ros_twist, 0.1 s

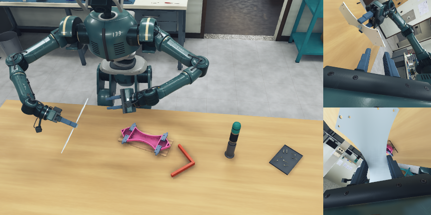R 517 -94 173, -1 85 -53, -56 -45 -70, 46. L 443 79 259, 0 -96 -27, -70 -19 69, 31. Base. Camera 1276 463 1123, -69 -12 -72, -13 99 -4

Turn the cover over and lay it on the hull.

right_twist: {linear: {x: -0.124, y: 0.132, z: 0.098}, angular: {x: 1.26, y: 0.25, z: -0.08}}
right_gripper: {position: 0.041}
left_twist: {linear: {x: 0.000, y: -0.003, z: 0.004}, angular: {x: 0.00, y: 0.00, z: 0.00}}
left_gripper: {position: 0.031}
cmd_vel: {linear: {x: 0.000, y: 0.000}, angular: {z: 0.00}}
